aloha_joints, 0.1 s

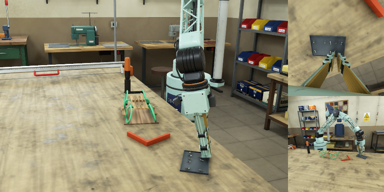R joints -41 50 83 18 45 89, 672 656 34, -12 19 -98, -87 -50 1, 11. Torso joints 9. Base. Camera 1497 1235 547, -64 -71 -30, -75 66 1
[-0.717, 0.878, 1.457, 0.312, 0.784, 1.547, 0.06, 0.009, 0.000, 0.000, 0.000]

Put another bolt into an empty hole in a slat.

[-0.716, 0.873, 1.456, 0.310, 0.790, 1.549, 0.06, 0.009, 0.000, 0.000, 0.000]
